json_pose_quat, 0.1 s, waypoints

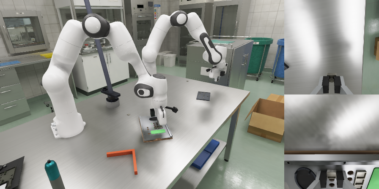R 429 19 25, -1 1 -100, 77 -64 -1, 16. L 463 772 77, 0 -3 -100, 17 98 -3, 9. Camera 964 -655 585, -64 65 -41, 73 69 -5
{"right": {"position": [0.429, 0.019, 0.025], "rotation": [0.005, -0.905, -0.425, 0.001], "gripper": 0.016}, "left": {"position": [0.463, 0.772, 0.077], "rotation": [0.004, 0.087, 0.996, -0.013], "gripper": 0.009}}

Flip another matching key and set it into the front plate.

{"right": {"rotation": [0.002, -0.903, -0.430, -0.003], "gripper": 0.024}, "left": {"position": [0.462, 0.733, 0.113], "rotation": [0.006, 0.095, 0.993, -0.064], "gripper": 0.000}}
